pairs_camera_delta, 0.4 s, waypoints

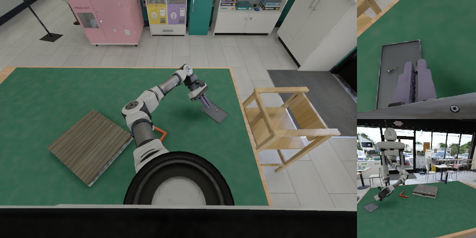R 167 -78 786, 60 76 25, -65 64 -40, 6. Base. Camera 704, 0 -53 -85

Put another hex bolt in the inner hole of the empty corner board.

position x=-104 y=+26 z=-31 rotation rx=+9.0 ry=-24.0 rz=-8.7 grip=-6 | base forward=+0 left=+0 turn_left=+0.0
